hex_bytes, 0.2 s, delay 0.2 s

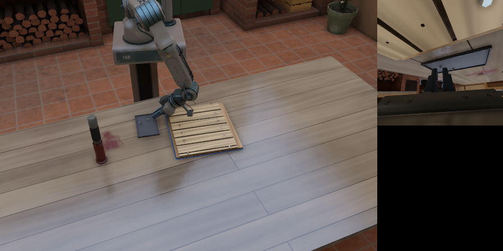R -156 1061 1269, -71 69 13, -17 1 -98, 10. Base. Camera 1097, 0 66 75, 100 0 0

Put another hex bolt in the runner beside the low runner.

7FF7FF80680D7F67E1E83800800800
